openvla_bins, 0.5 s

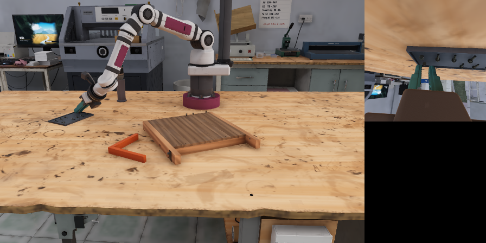R -429 -50 1259, -65 38 65, -60 27 -76, 12. Camera 384, -1 -94 -33

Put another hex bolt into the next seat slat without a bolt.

127 133 128 128 150 136 39
